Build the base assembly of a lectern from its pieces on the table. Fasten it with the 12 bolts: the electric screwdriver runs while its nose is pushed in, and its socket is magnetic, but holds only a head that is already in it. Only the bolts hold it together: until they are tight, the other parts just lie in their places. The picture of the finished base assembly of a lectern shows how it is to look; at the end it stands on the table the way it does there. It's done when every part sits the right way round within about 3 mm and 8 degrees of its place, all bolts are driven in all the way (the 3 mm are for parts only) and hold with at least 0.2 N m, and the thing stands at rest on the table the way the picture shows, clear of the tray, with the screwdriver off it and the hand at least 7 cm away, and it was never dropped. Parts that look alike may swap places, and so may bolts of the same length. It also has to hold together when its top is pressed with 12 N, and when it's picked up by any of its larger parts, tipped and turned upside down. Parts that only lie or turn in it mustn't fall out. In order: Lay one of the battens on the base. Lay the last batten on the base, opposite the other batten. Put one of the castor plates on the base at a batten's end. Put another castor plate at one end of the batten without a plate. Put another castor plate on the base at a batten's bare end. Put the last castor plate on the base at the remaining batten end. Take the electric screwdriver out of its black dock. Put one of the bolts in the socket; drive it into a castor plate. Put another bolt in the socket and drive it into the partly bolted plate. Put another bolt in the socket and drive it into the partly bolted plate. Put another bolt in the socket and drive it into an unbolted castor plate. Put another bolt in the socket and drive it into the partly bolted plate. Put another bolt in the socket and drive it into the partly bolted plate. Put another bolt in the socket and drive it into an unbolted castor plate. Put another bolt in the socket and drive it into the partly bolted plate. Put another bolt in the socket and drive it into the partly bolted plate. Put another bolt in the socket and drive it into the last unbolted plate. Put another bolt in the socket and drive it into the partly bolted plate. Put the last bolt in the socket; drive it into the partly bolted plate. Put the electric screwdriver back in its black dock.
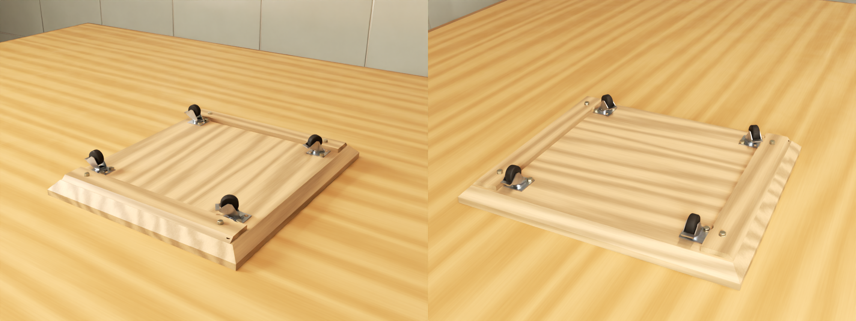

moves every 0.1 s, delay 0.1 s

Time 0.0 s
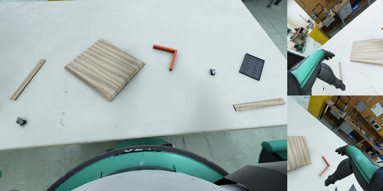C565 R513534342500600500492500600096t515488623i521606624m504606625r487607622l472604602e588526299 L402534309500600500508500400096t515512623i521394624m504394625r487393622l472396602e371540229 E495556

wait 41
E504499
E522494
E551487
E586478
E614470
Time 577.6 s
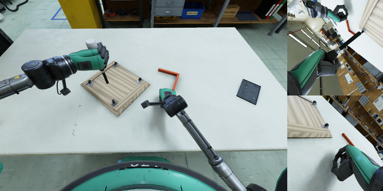C557 R521637328500600508501492600000t518541605i520554607m506546563r490543556l478542551e569602229 L462574349520507598402491520000t535437603i520463569m505464569r491468564l478470562e375554246 E500552

R507483498500500507500 L535498490502505485500
R511483497500500512500 L535499489502505485500
R514484496500499515500 L535498489502505485500m500493488
R515485496501499517500 L536495490502505485500
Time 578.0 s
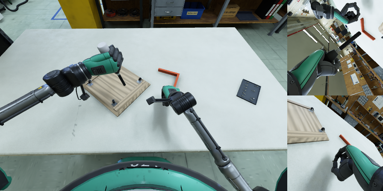C557 R524630327487599508502492600000t518541605i520554607m506546563r490543556l478542551e574600225 L478573345527499596405512527000t535437603i520463569m506464569r491468564l478470562e385574244 E500552

R516487495501499519500 L536496490501505485500l500491487
R517488495500499520500 L535497490501505485500
R518488496500500520500 L535498491502505485500
R518489496501500520500 L535498491502505485500
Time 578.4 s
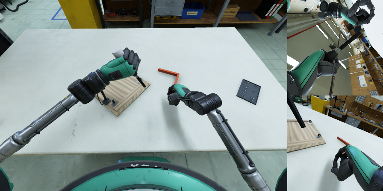C557 R530624325461591508503492600000t518541605i520554607m506546563r490543556l478542551e583596218 L493572340533490594412532535000t535437603i520463569m506464569r491468564l478470562e401590242 E500552

R518489495501499521500 L536498491501505485500
R518488495500499521500 L535499491501504486500
R517487495500499521500 L530501493501503489500
R515487494501499522500 L524505495500503493500
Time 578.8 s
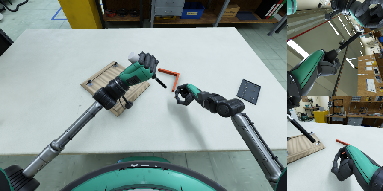C557 R537619323435575509504492600000t518541605i520554607m506546563r490543556l478542551e593589213 L508571337536479591423549541000t535437603i520463569m506464569r491468564l478470562e419599239 E500552

R511486495501500519500 L516507497500502497500
R506485497500500516500 L510507499i500492487
R499487499500499510500 L507508500
R494491500 L507507501m499493488
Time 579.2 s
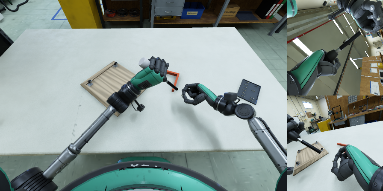C557 R540612321418556509506492600000t518541605i520553607m506546563r490543556l478542551e595587210 L515574336536477590426552543000t535437603i520463569m506464569r491468564l478470562e425601239 E500552

R493493500 L506505501r498491490
R495495500 L504503500
R497497500 L502501499499500500500i501492486m500493488
Rt501504498 Ll501490487
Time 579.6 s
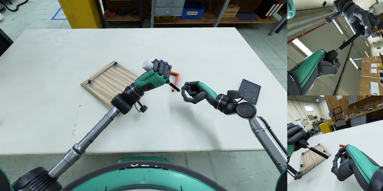C557 R538609321417555508505492600000t518541605i520553607m506546563r490543556l478542551e595587211 L517576336536477590426552543000t535437603i519463569m505464569r490469564l478470562e427601239 E500552

L500500500
hold
Lr499490490
Li502492486
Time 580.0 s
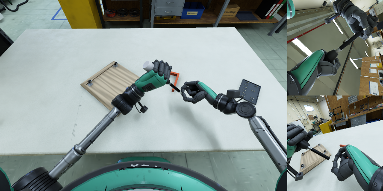C557 R538609321417555508505492600000t518541605i520553607m506546563r490543556l478542551e595587211 L517576336536477590426552543000t535437603i520463569m506464569r491468564l478470562e427601239 E500552

Ll500491487
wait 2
Lr499490490
hold
Lm501493488
hold
L500499500l499491487
hold
Lm500493488
L500501500498498500500i501492487
L499504501494494500500
L499506502491491500500
L500508502490490500500
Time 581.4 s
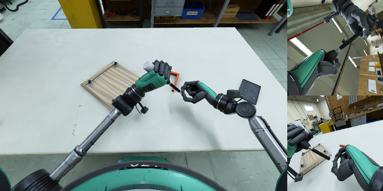C557 R538609321417555508505492600000t518541605i520553607m506546563r490543556l478542551e595587211 L517578336531482593424555536000t535437603i520463569m506464569r491468564l478470562e430602235 E500552

R501499500 L500507501491492500500
L501504500
L502502499
L502502499
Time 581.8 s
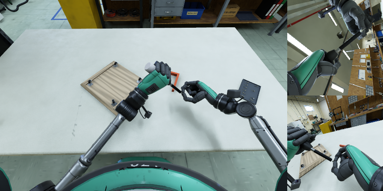C557 R538609321417555508505492600000t518541605i520553607m506546563r490543556l478542551e595587211 L517581337523491597421557524000t535437603i520463569m506464569r491468564l478470562e434603231 E500552

L503499499502502500500m499493488
L505496499507507500500
L506495498511512500500l500490488
L505495498512513500500r499490491
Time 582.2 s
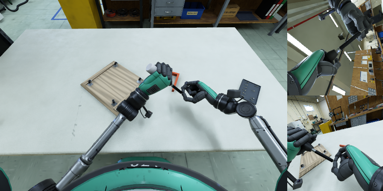C557 R538609322417555508505492600000t518541605i520553607m506546563r490543556l478542551e595587211 L519580337529484594424555533000t535437603i520463569m505464569r491468564l478470562e431602236 E500552

L505495497513513500500
L506495496513514500500
L506495496513514500500m500493488
Rt502505498 L505495495513513500500l500491487
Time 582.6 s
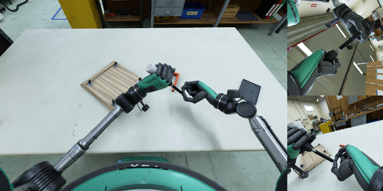C557 R538609321417555508505492600000t518541605i520553607m506546563r490543556l478542551e595587211 L522578334547466582433546558000t535437603i520463569m505464569r491468564l478470562e428600247 E500552

L504496494513513500500i500492486
R499499499 L504496494513513500500
L505496494512513500500
L505496493512513500500
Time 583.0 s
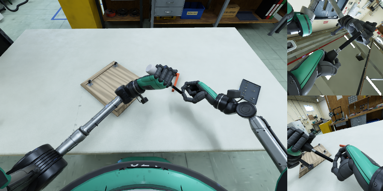C557 R538609321417555508505492600000t518541605i520553607m506546563r490543556l478542551e595587210 L524575331561452563446533578000t535437603i519463569m505464569r491468564l478470562e428597257 E500552

L504496493513513500500i501492486m501493488
L504496494513513500500
Rt502505497 L503497494512513500500
L503497493513513500500
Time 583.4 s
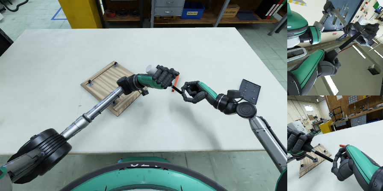C557 R538609321417555509505492600000t518541606i520553607m506546563r490543556l478542551e595587210 L526574328571442539463517591000t535437603i520463569m506464569r491468564l478470562e431592267 E500552

L503497492513513500500
Ri500495498 L503497492513513500500
L502498495508508500500
Ri500496498 L501499501497498500500i502492486
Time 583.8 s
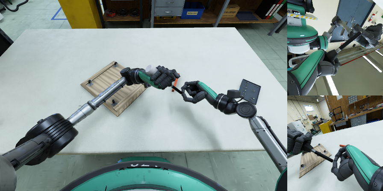C557 R538609321417555508505492600000t519540606i519553607m506546563r490543556l478542551e595587210 L526573323576437514481498598000t535437603i520463569m506464569r491468564l478470562e435587275 E500552

L500500506490490500500
Rt502506497i501495498 L499501507487487500500m500493489
L498501507486487500500
L497502507486487500500
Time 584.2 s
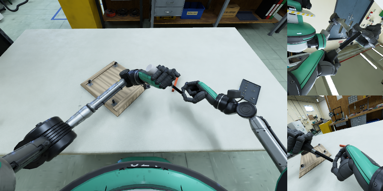C557 R538609321417555508505492600000t519540606i519553607m506546563r490543556l478542551e595587210 L526573327573440533468512594000t535437603i520463569m506464569r491468564l478470562e431592268 E500552

L497502506487486500500
L497502506487486500500
L497502506487486499500l500491487
L497503506487487499500
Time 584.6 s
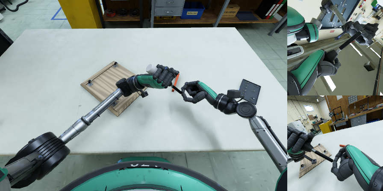C557 R538609321417555508505492600000t519540606i519553608m506546563r490543556l478542551e595587210 L524575331564450557450529582000t535437603i520463569m506464569r491468564l478470562e428597257 E500552

Rt501506496 L496504506486487500500m499493489
Ri501495497 L496504505486486500500i501492486
L496504504487486500500
L496504504487487500500
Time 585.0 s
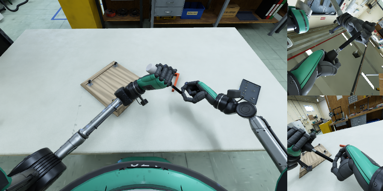C557 R538609321417555508505492600000t519540606i519553608m506546563r490543556l478542551e595587210 L522577334551463578436544563000t535437603i520463569m505464569r491468564l478470562e427600247 E500552

L496504504487487500500
L496504503487486500500
L496504502487486500500
L495505501487486500500m500493489
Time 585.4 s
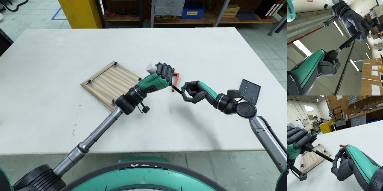C557 R538609321417555508505492600000t519540606i519553608m506546563r490543556l478542551e595587210 L520580336534481592425553539000t535437603i520463569m505464569r491468564l478470562e431602236 E500552

L496504501490489500500
L498502500495494499500
L500500500
hold
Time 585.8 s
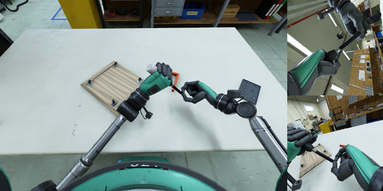C557 R538609321417555508505492600000t519540606i519553608m506546563r490543556l478542551e595587211 L518582337523492597421557523000t535437603i520463568m505464569r491468564l478470562e435603230 E500552

Li500491487l500491487
hold
Rt501505497i501496497 Lm501493488
hold
Rt501504498i500497498
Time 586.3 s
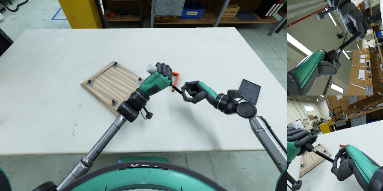C557 R538609321417555508505492600000t519540606i520553607m506546563r490543556l478542551e595587210 L518582337523491597422557524000t535437603i520463568m506464569r491468564l478470562e435603230 E500552

Rt501503498m500499501
Rt501503499i500498499m500499502r500500501l500499501 Li501491488
hold
Rm500500502r500499502l501499502
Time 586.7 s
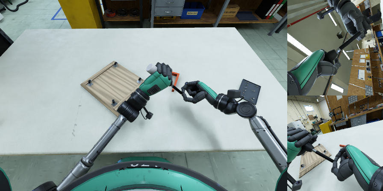C557 R538609321417555508505492600000t518540606i519553607m506544564r490543557l478541552e595587210 L518582337523491597422557524000t535437603i520463569m506464569r491468564l478470562e435603230 E500552

Rt500502499m500500502
Ri500498499r500499502
Rm500499502l500500501 L500499500
L498498500m500493489
L497496499r499490490
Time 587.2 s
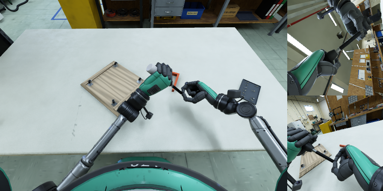C557 R538609321417555508505492600000t518540606i519553608m507544567r490542559l479541554e595587210 L518582337523491597422557524000t535437603i520463569m506464569r491468564l478470562e435603230 E500552

L497495499
Rr500500501l500499501 L497494500502502500500
L498492499506506500500
L498491498508509500500
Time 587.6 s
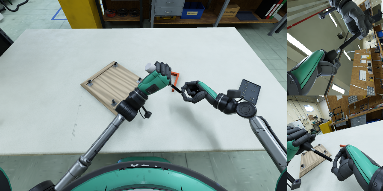C557 R538609321417555508505492600000t518541606i519553607m507543567r490541560l478540555e595587211 L517579336526487596423556529000t535437603i520463569m506464569r491468564l478470562e432603233 E500552

Rm500500501 L498490498509510500500m499493488
L499493499507508500500
R500500500 Li502492487r498490491
L500499500499499500500
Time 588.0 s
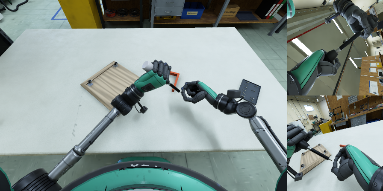C557 R538609321417555508505492600000t518541606i519552607m507543568r490541560l478540555e595587210 L517576335536477590427553543000t535437603i520463569m505464569r491468564l478470562e427601238 E500552

hold
R500499499
Lm500493489
Lr499490491
Li501491487
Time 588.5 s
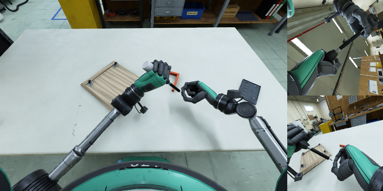C557 R538609321417555508505492600000t518541606i519552607m507543568r490541560l478540555e595587210 L517576336535478591426553541000t535437603i520463569m505464569r491468564l478470562e427602238 E500552

hold
hold
hold
Lm501493488
hold
Li500491487
hold
hold
Lm500493488
hold
Li501491488
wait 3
R500500500 L499498499
R501500500 L497496499
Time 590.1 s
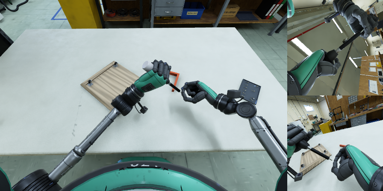C557 R538609321417555508505492600000t518541606i519552607m507543568r490541560l478540555e595587210 L517576336535478591426553541000t535437603i520463569m506464569r491468564l478470562e427602237 E500552

R502501500 L494493500
R503502500 L491491500
R504503500500499499500 L486491505499499502500
R506502501501498498500 L479494513498497504500
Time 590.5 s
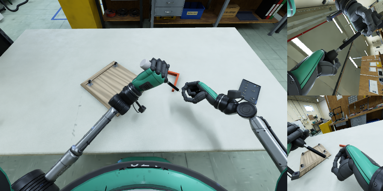C557 R539610321417555508505492600000t518541606i519552607m507543568r490541560l478540555e595587211 L514573336535478591426553541000t535437603i520463569m506464569r491468564l478470562e423601238 E500552

R507499504502497495500t499501500 L474497522497495506500
R508495506502495492500t499499500i500501500m500500502r500500502l501500502 L470502529497492509500
R508493506502493491500t499497501i499503501m500501504r499500503l501499504 L469506534496491510500m499493488
R509492506503493490500t500496501i500504501m500501504r499501503 L468508536495491510500l501491487
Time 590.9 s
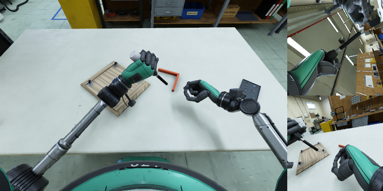C557 R542609323422562505498490599000t518541606i519553607m507543569r490541561l479540556e600585215 L502574346528485595417546532000t535437603i520463569m506464569r491468564l478470562e415597244 E500552

R509492507503493490500i499504501m500501503r500500502l500500502 L468508535495490510500
R508491507503492490500t500498500i500502500m500500502r500500502l500500502 L467507534496490511500m500493488
R508492506503492490500t500498500i500502500m500500502l500500501 L467506534496491511500
R508492506503492490500r500499501 L467507535495491510500
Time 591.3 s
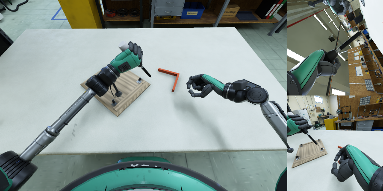C557 R546606326432573499485487598000t517537606i519557608m507544573r490542565l479539559e605581222 L487578362516494598407533517000t535437603i520463569m505464569r491468564l479470562e407591252 E500552

R508492506503493490500t500498500 L467507536495490510500
R508492506503493490500r500499501 L467507536495490510500
R508492506503493490500i499501500 L468506536496491511500l500491488
R507492506503492490500t500499500 L469506535495491511500r499490491
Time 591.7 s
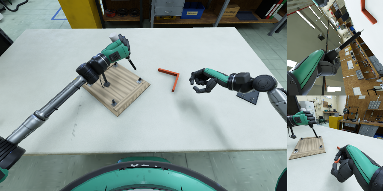C557 R550603328444582496472486595001t517535606i519558608m507544574r490541566l479539560e609577228 L472581378503501600402519502000t535437603i520463569m505464569r491468564l479470562e401582261 E500552

R507492506503492490500 L469507535495491510500
R508492506503493490500 L468508535495491510500
R509492505504493490500 L468508535495491510500
R508492505503492490500 L468507534495491510500m501493488
